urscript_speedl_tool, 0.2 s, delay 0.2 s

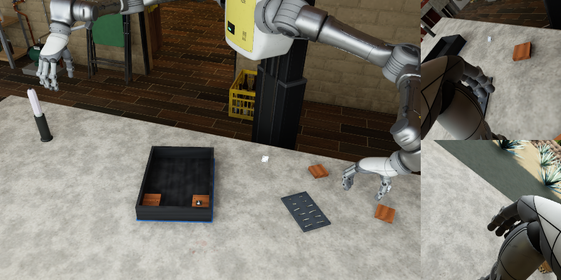R -490 542 1075, 0 100 0, -32 0 -95, 79, tips 11 4 134, 25 98 136, 6 99 136, -11 99 131. L 465 752 776, -1 100 -1, 78 1 -62, 69, tips 12 -8 134, 25 -94 135, 7 -94 135, -11 -94 131. Base. Camera 863, 0 59 81, 100 0 0

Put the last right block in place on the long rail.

speedl(in_tool([0.000, 0.000, 0.000, 0.00, 0.00, 0.00]), a=5) # right
rq_move(61) # right
set_thumb([0.000, 0.000, 0.000]) # right
set_index([0.000, 0.000, 0.000]) # right
set_middle([0.000, 0.000, 0.000]) # right
set_ring([0.000, 0.000, 0.000]) # right
speedl(in_tool([0.085, 0.138, 0.080, 0.00, 0.00, -0.23]), a=5) # left
rq_move(82) # left
set_thumb([0.000, 0.000, 0.000]) # left
set_index([0.000, 0.000, 0.000]) # left
set_middle([0.000, 0.000, 0.000]) # left
set_ring([0.000, 0.000, 0.000]) # left
set_base([0.000, 0.000, 0.00])
